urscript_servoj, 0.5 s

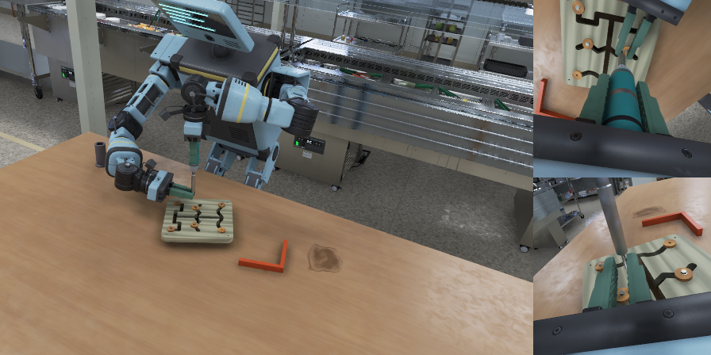R joints 85 7 -65 59 -47 64 -89, 514 133 103, -33 93 -14, 94 33 0, 13. L joints 127 32 -82 97 98 -101 4, 514 142 242, 0 0 -100, -88 -47 0, 30. Torso joints 375. Base. Camera 1470 762 838, -81 -32 -50, -42 90 11
servoj([1.4798, 0.1173, -1.1414, 1.0307, -0.8164, 1.1111, -1.5509]) # right
rq_move(226) # right
servoj([2.2164, 0.5640, -1.4354, 1.6979, 1.7053, -1.7577, 0.0699]) # left
rq_move(185) # left
set_torso([0.375])
set_base([0.000, 0.000, 0.0000])

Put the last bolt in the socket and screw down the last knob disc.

servoj([1.5761, 0.1426, -1.2373, 1.0602, -0.9193, 1.0884, -1.4318]) # right
servoj([2.2157, 0.5874, -1.4356, 1.6944, 1.7035, -1.7601, 0.1312]) # left
rq_move(252) # left
